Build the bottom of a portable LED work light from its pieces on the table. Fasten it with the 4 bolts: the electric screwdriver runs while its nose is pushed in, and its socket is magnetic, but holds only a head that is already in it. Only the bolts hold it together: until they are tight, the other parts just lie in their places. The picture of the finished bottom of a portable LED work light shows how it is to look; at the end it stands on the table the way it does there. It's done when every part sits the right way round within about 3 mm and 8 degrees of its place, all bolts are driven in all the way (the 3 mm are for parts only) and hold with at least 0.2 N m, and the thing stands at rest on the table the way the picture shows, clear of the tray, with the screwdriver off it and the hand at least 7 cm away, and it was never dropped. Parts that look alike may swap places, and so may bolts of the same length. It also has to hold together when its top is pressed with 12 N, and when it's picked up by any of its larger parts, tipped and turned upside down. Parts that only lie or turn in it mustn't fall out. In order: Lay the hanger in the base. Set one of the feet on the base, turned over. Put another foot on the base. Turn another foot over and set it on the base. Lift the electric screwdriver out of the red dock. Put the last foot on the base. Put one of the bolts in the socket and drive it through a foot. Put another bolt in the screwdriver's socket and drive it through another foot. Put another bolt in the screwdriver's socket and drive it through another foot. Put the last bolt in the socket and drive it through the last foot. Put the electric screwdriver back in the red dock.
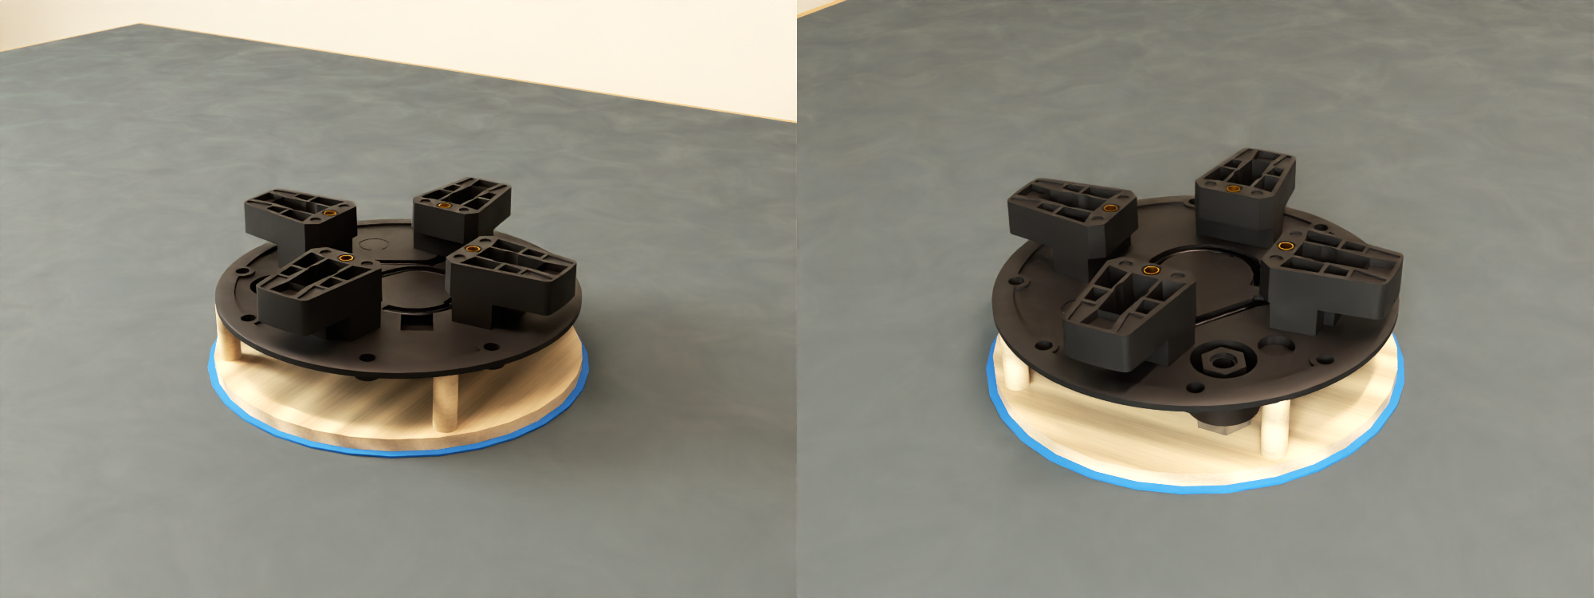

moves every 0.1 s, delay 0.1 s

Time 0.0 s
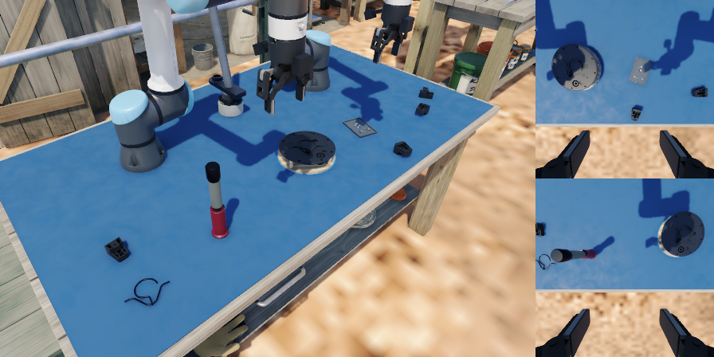C540 R511606441501600499575500566085 L590615527500600500575500566085

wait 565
R499501500 L501500501
R498502499500500500494 L502501502
R494506495500502500500 L506504507500499500500
R487511489500504500483 L512508514500498500494
R479519482500507500500 L520513524500497500500
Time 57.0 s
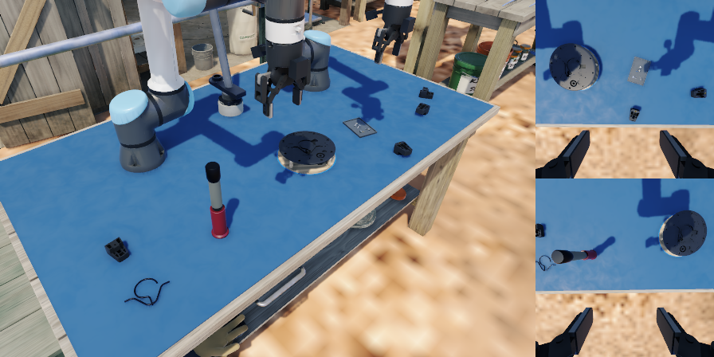C540 R508609438501600500577500564067 L593617530500600500574500567081

R473527475500509500489 L527517533500496500494
R469531472500510500500 L530519535500495500500
R467530472499510500490 L532521536500495500496
R465529472499511500500 L533521538500494499500
R466529472499511500489 L532519539501494499496
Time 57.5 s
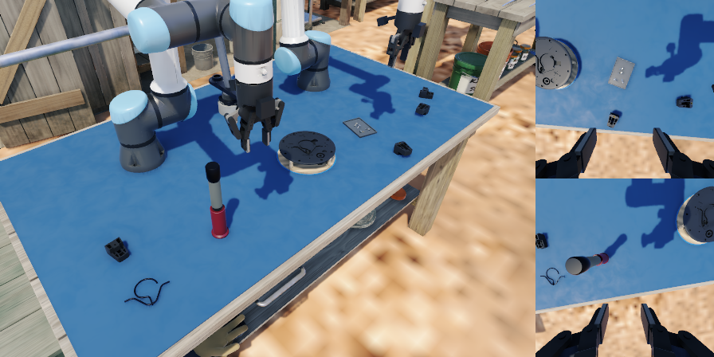C540 R491625424501600500588499548044 L609628549499600499568501574072

R465530471499511500500 L532519541501493499500
R464530471499511501489 L532520541501493499496
R463530470500511501500 L533521540500494499500
R464531469500511500493 L532522539501494499496
R466531470499511500500 L532522538501493499500
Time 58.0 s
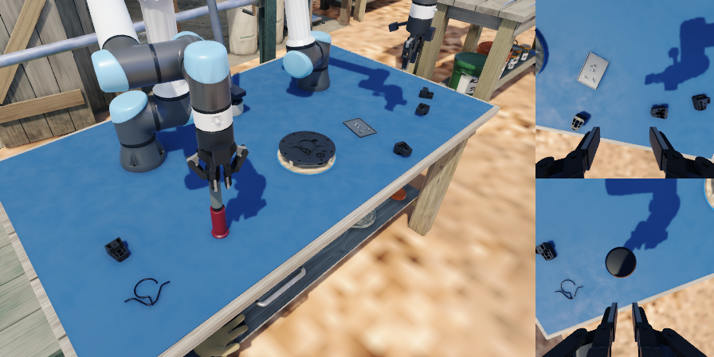C540 R471642408501600500596499529012 L627639571499600500558501581061

R467533470499510501500 L533521538501493499500
R467534471499510501500 L533522538501494500500
R467534472499510501500 L533523538501494499500
R468533472499509500500 L532523538501495499500
R467534471499509500503 L532524540501495499503
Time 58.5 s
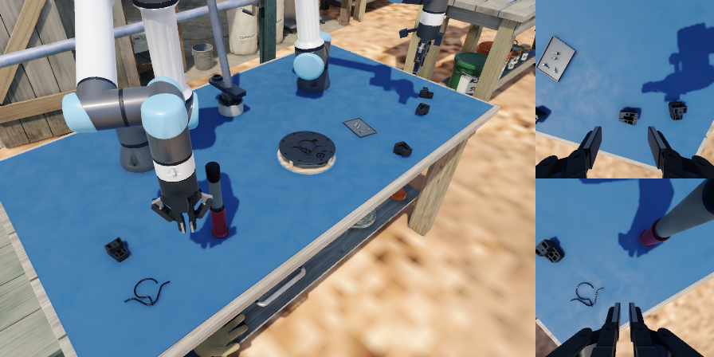C540 R452660392501600500599499511012 L645651591499600500549501587060

R468534472499509501500 L532525540500495499500
R470534474499508501495 L531524538500496499494
R472536477499507500500 L531526537501497500500
R478534482499506500500 L529527534501498499500
R485529488 L527530530501498499500
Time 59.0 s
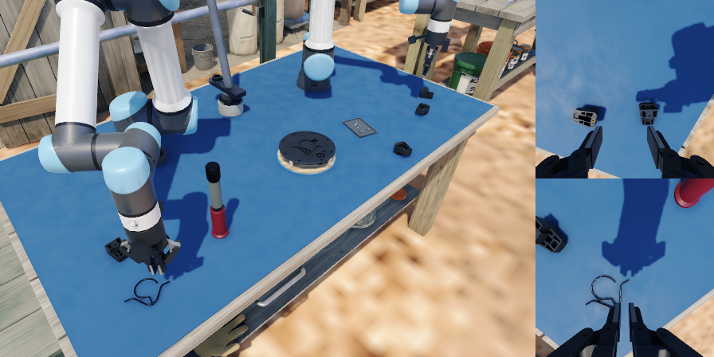C540 R437679379501600500600499496010 L662665612499600499542501591058

R493521494 L522528524
R498512498499501500500 L514523516
R500506500 L507518508
L503511503
R500500500 L501505501
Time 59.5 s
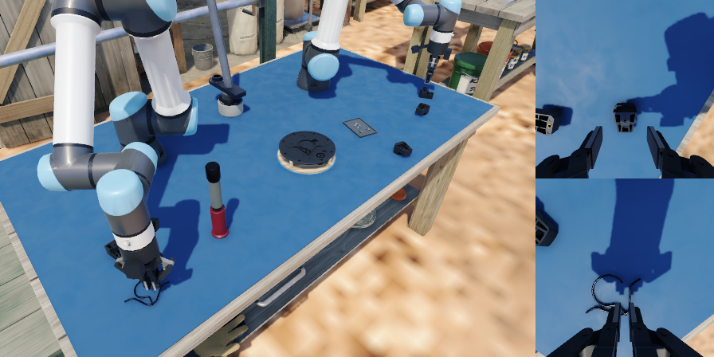C540 R435685378501600499600499494010 L668676620499600500541500591058

hold
hold
hold
R501500500
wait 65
R500501500 L500501500500499500500
R500502500 L499502500
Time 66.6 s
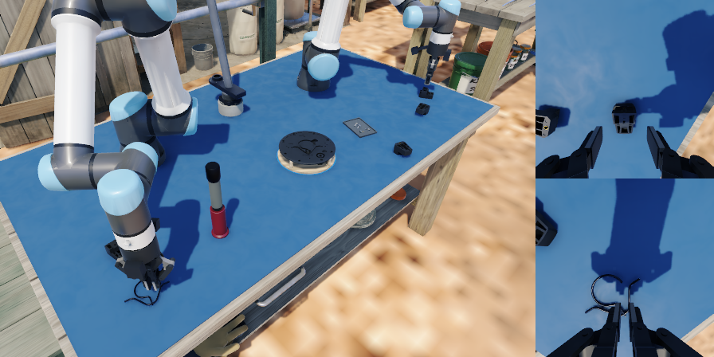C540 R435685378500600499600499494010 L669677620500600500541500591058

R502505501 L498507500
R504508501 L497514500
R505511501 L496520500
R503512501 L498522500
R502511500 L500521500
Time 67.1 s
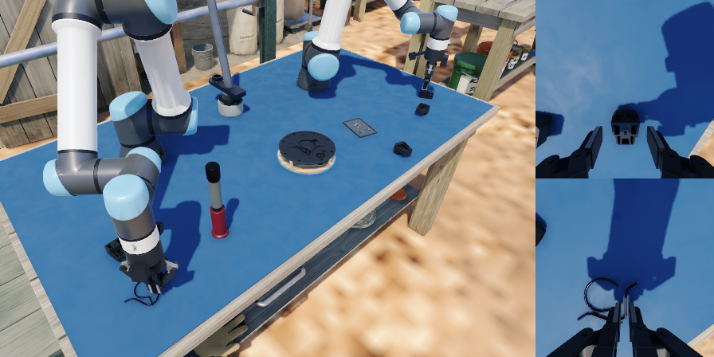C540 R436690378500600499600500494010 L667685619500600500541500591058

R501508500 L500517500
R500505500 L500512500
L500505500
hold
L500500500
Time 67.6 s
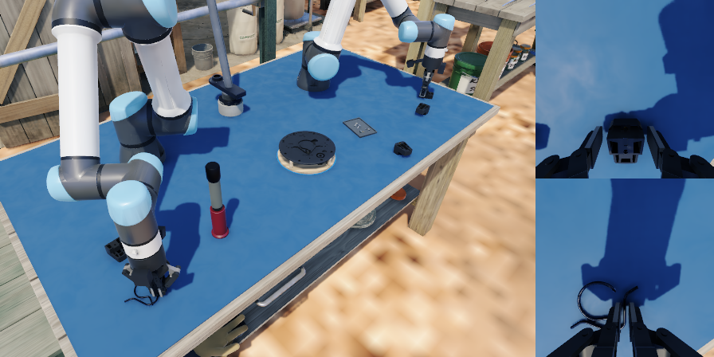C540 R437692378500600499600499494010 L667690619500600500541500591058

R500500500500500500490 L500500500500499500460
L500500500500499500460
L500500500500500500460
L500500500500501500490
L500500500500500500490
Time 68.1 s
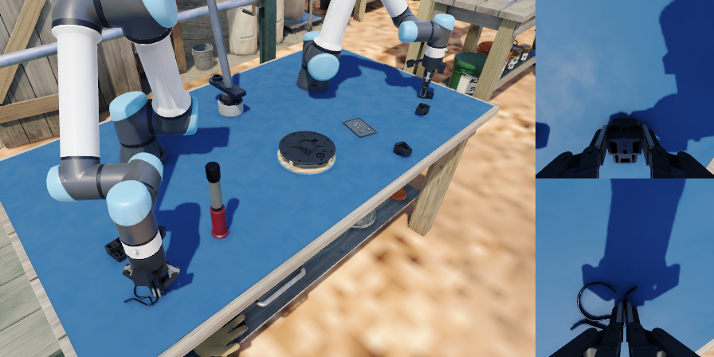C540 R437692378500600499600499494003 L667690619500600500540500591042

L500500500500500499490
hold
L500500500500500500500
hold
hold
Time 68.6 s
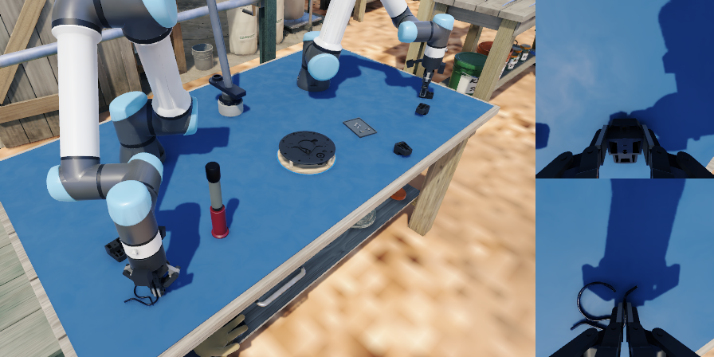C540 R437692378500600499600499494003 L667690619500600500540500592042

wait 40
R500499500
R501495500
R503489500
R509484501500501500500
R519481502500502500500
R532483504501502500500
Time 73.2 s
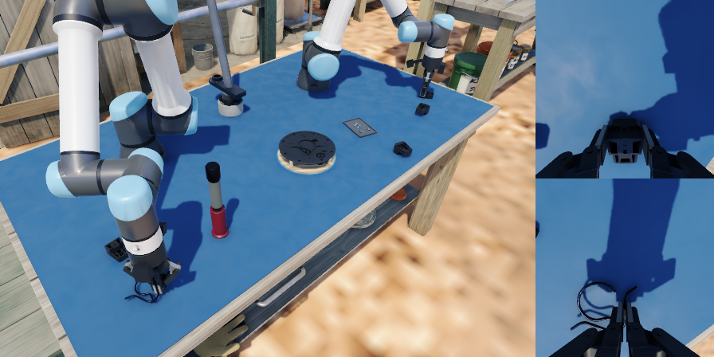C540 R440687378501600499600499493003 L667690620500600500540500592042

R543489507501503500500
R549491512500504500500
R551490518500504500500
R551490525501504499500
R549492530501505499500
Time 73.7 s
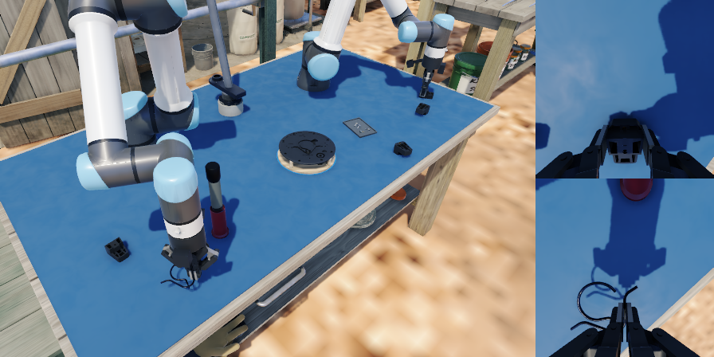C540 R464681385500600500599500487003 L667690619500600500540500592042

R545493535500505499500
R539494538500505499500
R537494541501505499500
R535493544501505500500
R533492547501505500500
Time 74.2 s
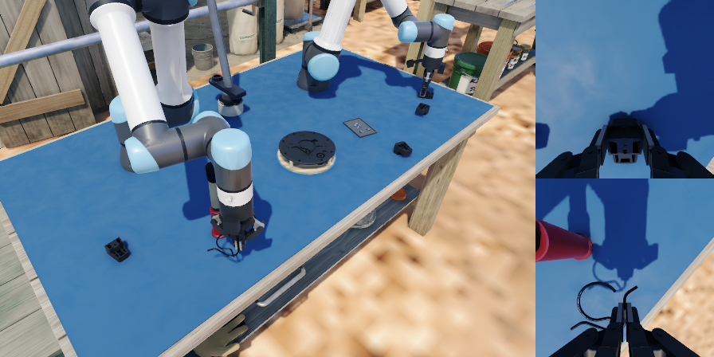C540 R488677405501600500597499477003 L667690620500600500540500592042

R530494549501505500500
R526497549501505500500
R526495551501504500500
R525495552501504500500
R524495552501504499500
